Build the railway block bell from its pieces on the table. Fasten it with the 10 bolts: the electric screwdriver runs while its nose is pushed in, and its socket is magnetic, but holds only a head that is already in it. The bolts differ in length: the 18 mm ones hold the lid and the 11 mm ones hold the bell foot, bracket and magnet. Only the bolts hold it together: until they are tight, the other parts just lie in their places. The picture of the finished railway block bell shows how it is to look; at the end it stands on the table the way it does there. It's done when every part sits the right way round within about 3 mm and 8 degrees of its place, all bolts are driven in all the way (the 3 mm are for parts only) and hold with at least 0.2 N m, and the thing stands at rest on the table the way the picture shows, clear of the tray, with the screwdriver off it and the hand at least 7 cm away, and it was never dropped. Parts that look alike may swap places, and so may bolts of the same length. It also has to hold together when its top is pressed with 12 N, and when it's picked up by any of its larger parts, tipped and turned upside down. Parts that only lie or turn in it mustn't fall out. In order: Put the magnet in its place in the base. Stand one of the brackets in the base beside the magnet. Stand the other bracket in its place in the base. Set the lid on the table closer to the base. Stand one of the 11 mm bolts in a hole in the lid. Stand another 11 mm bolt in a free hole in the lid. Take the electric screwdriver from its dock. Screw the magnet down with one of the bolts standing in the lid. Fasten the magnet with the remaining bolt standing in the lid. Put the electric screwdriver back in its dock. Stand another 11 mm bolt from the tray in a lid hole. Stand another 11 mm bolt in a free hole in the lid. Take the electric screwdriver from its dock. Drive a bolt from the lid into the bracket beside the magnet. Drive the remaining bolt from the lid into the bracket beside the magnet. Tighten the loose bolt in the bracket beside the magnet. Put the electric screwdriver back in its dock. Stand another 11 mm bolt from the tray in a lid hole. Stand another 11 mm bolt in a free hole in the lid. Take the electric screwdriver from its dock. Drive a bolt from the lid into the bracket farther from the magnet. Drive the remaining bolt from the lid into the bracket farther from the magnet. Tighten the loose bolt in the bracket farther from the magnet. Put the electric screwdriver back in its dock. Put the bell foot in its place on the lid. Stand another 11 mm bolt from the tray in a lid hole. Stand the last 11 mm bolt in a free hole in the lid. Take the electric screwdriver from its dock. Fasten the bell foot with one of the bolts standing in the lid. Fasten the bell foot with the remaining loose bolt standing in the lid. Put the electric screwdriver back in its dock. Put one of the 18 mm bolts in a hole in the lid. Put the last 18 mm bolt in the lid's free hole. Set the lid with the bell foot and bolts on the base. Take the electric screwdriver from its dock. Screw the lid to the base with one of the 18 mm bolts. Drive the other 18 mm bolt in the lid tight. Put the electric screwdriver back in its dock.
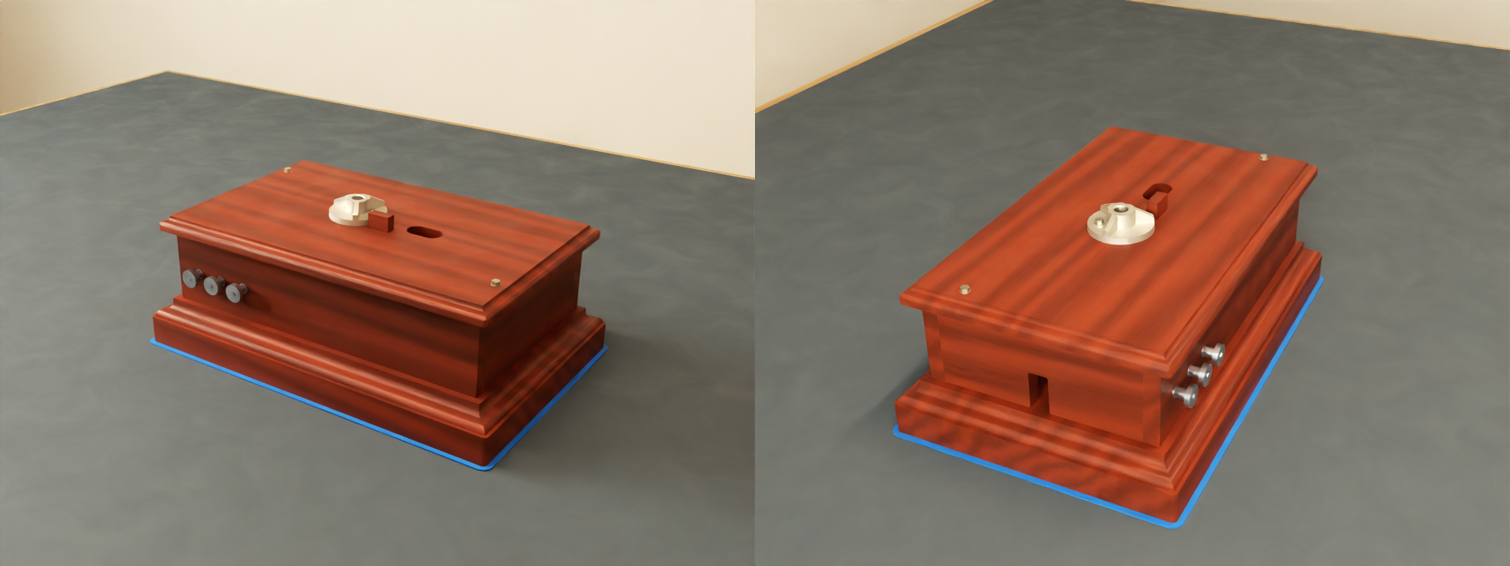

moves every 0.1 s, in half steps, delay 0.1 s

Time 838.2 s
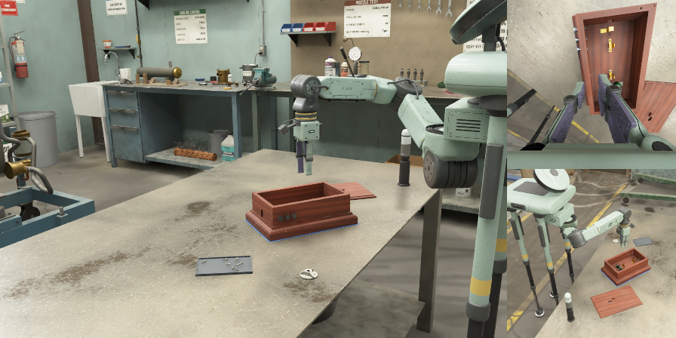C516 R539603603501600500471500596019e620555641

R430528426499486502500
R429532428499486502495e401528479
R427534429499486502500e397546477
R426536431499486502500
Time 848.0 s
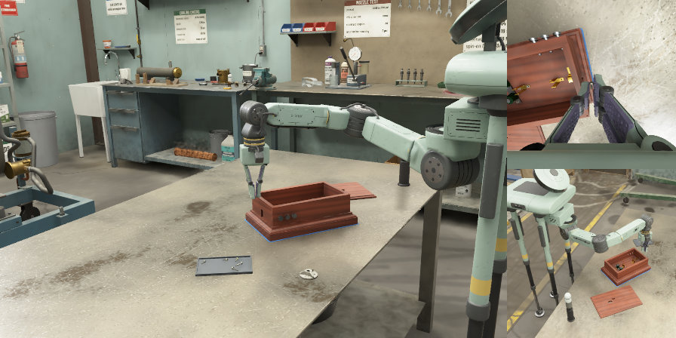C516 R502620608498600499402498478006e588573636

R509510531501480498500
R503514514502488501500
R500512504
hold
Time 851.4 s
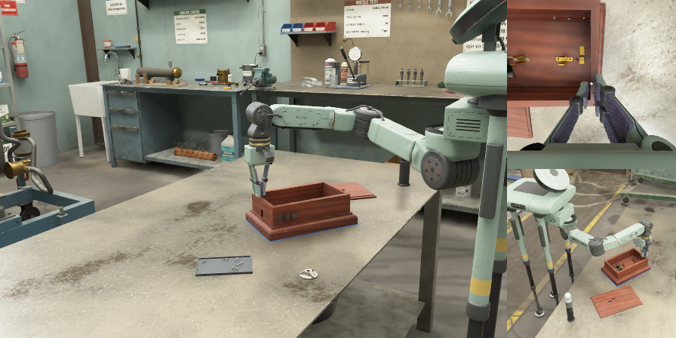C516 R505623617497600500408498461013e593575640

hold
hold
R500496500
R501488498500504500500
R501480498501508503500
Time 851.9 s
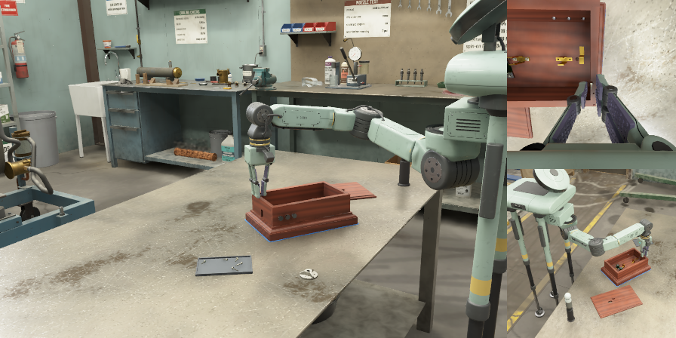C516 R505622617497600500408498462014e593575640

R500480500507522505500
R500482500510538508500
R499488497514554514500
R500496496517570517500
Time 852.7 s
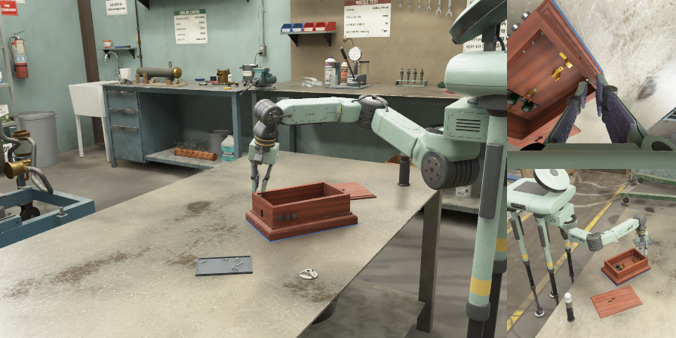C516 R505618616486596524406479528014e596565638

R501502496511576538500
R501502496509574542500
R501502496508572546500
R501502496508572550500
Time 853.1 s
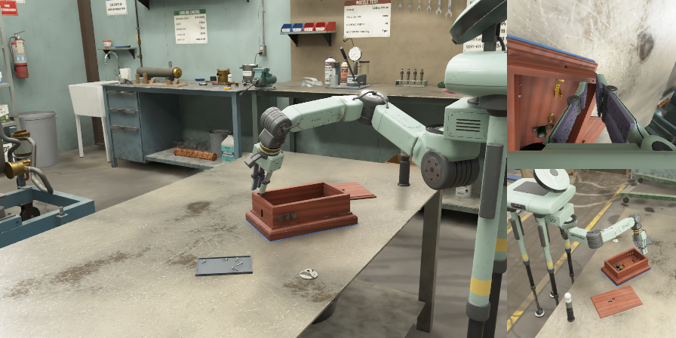C516 R505618615478588542445453569014e596562637

R501502496507568554500e481506493
R501502496506564556500
R501502496504560557500
R500502496503560563500
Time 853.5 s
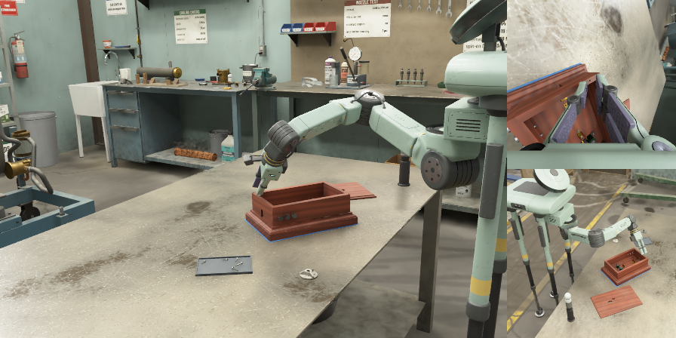C516 R506619614472575559505440579014e592562635

R500502496502556567500
R501502496500550566500
R501502496499548568500e473506485
R501502496499544568500e471486476
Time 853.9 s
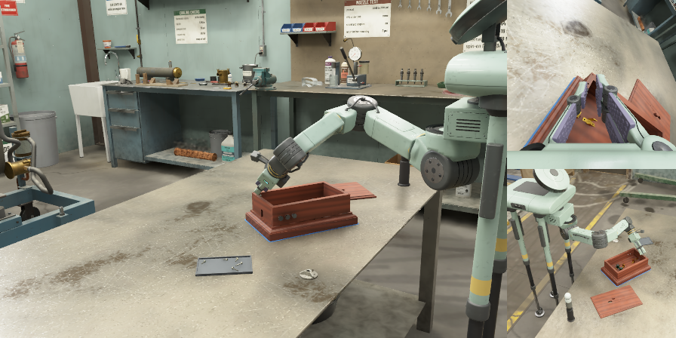C516 R506619613466559573563457564014e587567634

R501504496501538565500e469484475
R501510496500528549500e473486475
R501512498500518532500e478490479
R502512501500510517500
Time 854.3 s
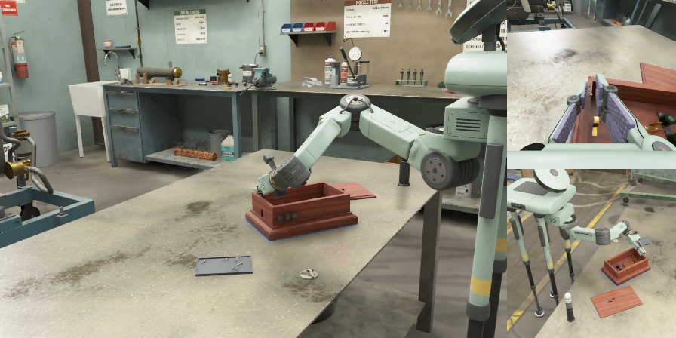C516 R506621613464542583591495541014e580564628

R502510501499504508500
R500510500499502502500
R500506500
hold
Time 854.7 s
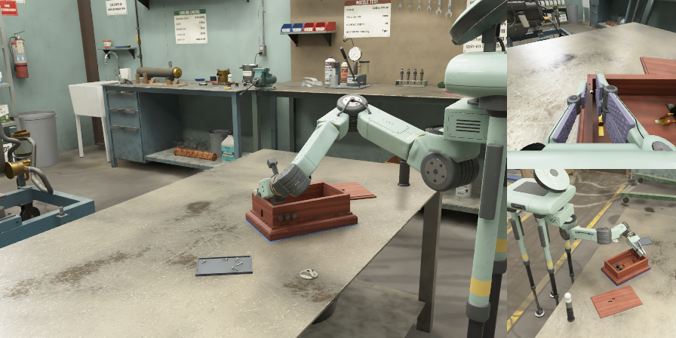C516 R506623613465540584592500539014e579565628

hold
hold
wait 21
R500500500500500500497
R500502500
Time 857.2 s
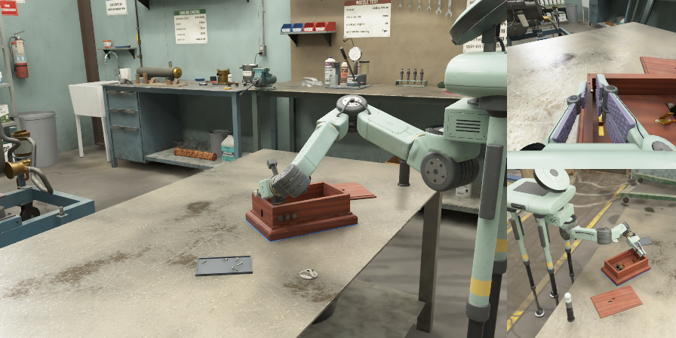C516 R507623613465541584592500538014e579565628

hold
R499504502
R499502502500500500489
hold
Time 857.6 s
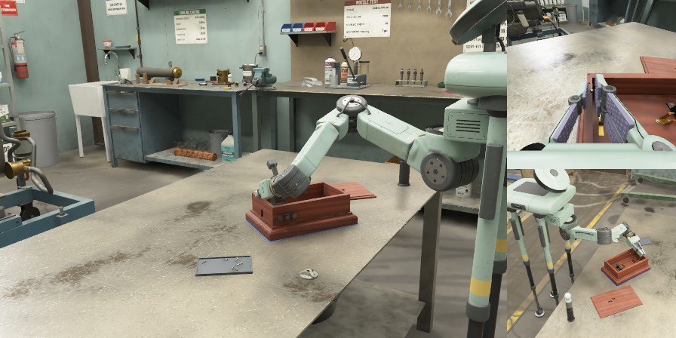C516 R507623613465541584592500538011e579565628

hold
hold
hold
hold
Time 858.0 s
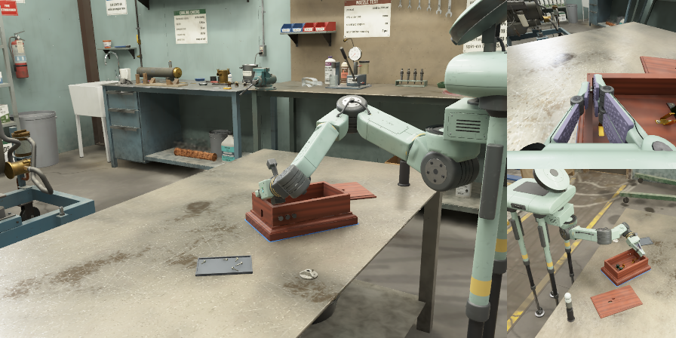C516 R506623613465541584592500538006e579565628

hold
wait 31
R500496500
R502492501
R503480503498498495500
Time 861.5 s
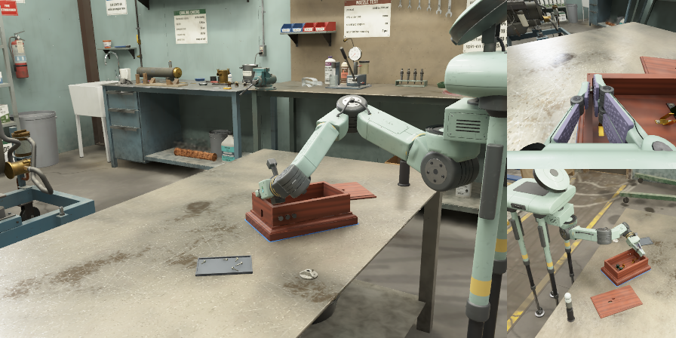C516 R507623613465541584592500538006e579565628

R504472512496496488500
R509468527491492479500
R515468544486488469500
R523474567482482459500
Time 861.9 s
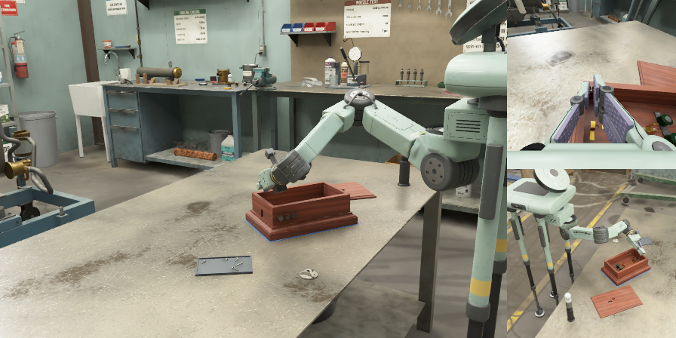C516 R508617617467549581590490543006e585561630

R530482582478478451500e600500547
R536494595476474452500
R536506600477472455500
R535512599477472459500e575514527
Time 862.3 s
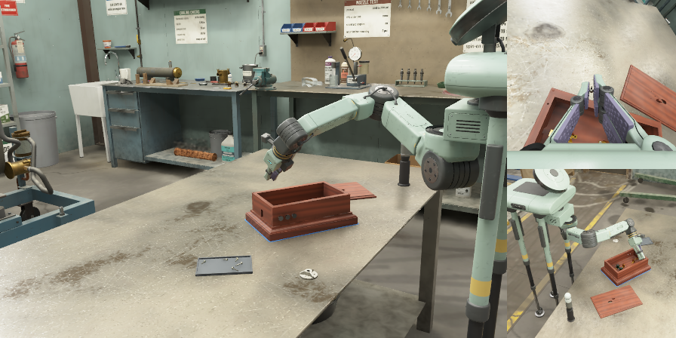C516 R515614636476571566574470560006e605559639

R533516597478472463500
R534520595479472466500
R535524593477470465500
R535528593476468467500
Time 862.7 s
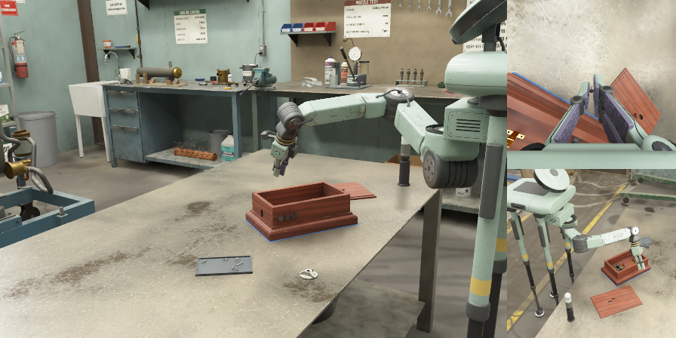C516 R522618657486587548550465579006e619562644

R535532593475468471500
R536538595473466470500
R534542590472464472500
R531548585470464473500
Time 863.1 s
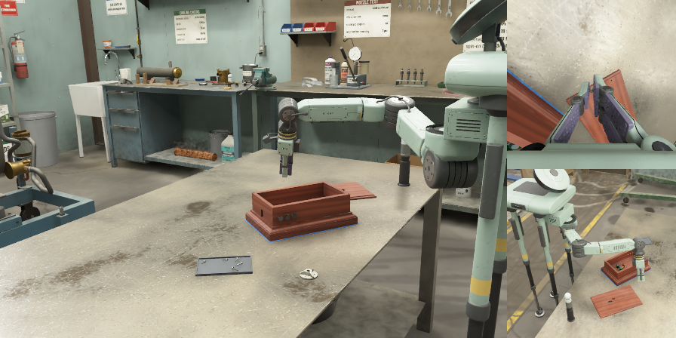C516 R530625677498596526521475594006e621569646

R528552577468464477500
R523554562473466481500
R517550545480472486500
R510540525487482489500
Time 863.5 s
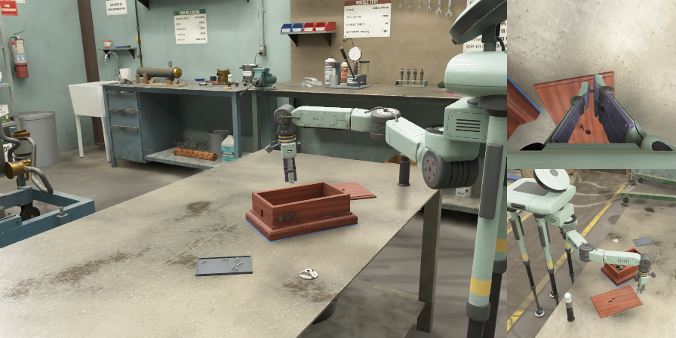C516 R535637692509599504494496600006e611578646

R504530512494490493500
R500516504
R502508501500498500500
R500502500
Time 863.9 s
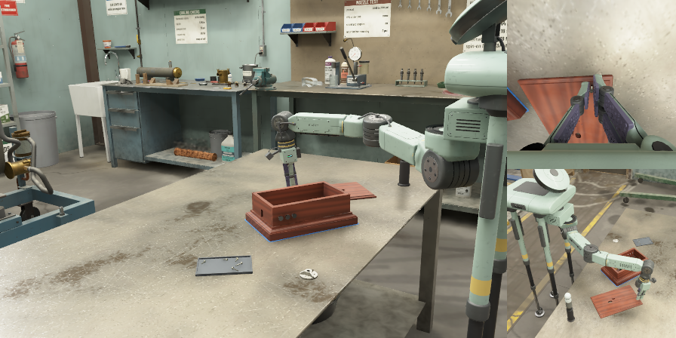C516 R537642695513599500487501599006e604583645

hold
hold
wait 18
R500502500
R500502500499500502500
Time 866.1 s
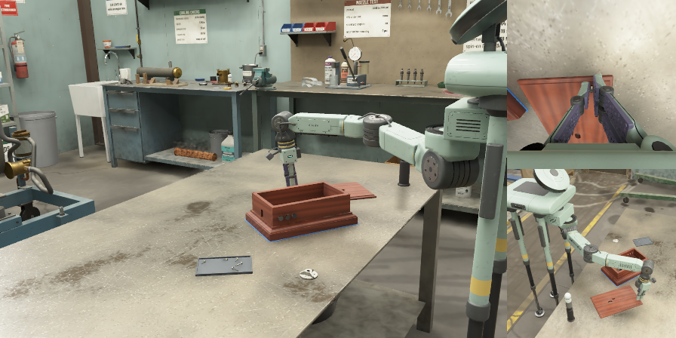C516 R536642695513599500487502599006e604583645

hold
hold
hold
R500502500
R500506500
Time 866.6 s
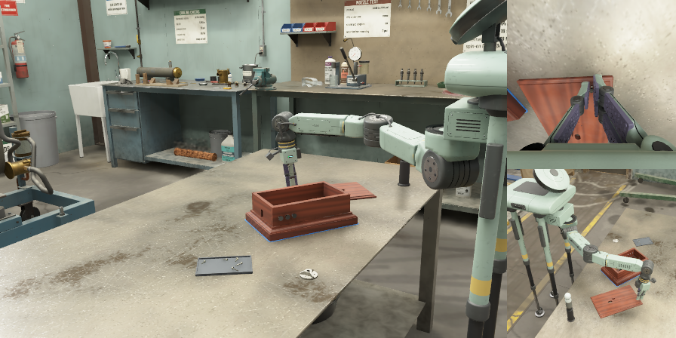C516 R536643695512599500487502599006e605583645

R500510500
hold
hold
R500500500
